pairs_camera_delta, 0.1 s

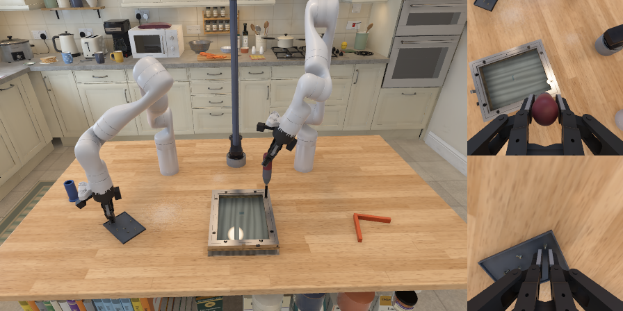R -464 234 1098, 2 85 52, -41 -47 78, 8. L 127 10 1066, -39 70 59, 32 -50 80, 34. Camera 798, -2 -86 -52

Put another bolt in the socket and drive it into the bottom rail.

R: position x=+0 y=+5 z=+3 rotation rx=-0.1 ry=+0.0 rz=+0.0 grip=+1 | L: position x=+0 y=+4 z=+3 rotation rx=+0.1 ry=+0.0 rz=-0.1 grip=-34
